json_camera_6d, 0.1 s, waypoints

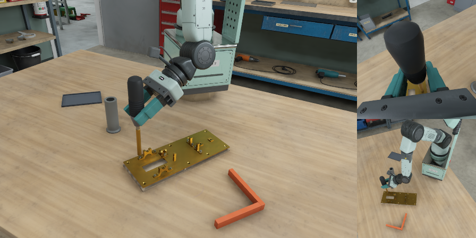R -107 -11 651, -70 70 -15, -60 -46 65, 41. Camera 506, 4 -85 -53
{"arm": {"position": [-0.107, -0.011, 0.651], "rotation": [-0.388, -0.542, -0.745, -0.604, -0.462, 0.650], "gripper": 0.041}}

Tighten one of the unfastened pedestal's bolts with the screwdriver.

{"arm": {"position": [-0.107, -0.008, 0.653], "rotation": [-0.389, -0.546, -0.742, -0.598, -0.464, 0.654], "gripper": 0.001}}
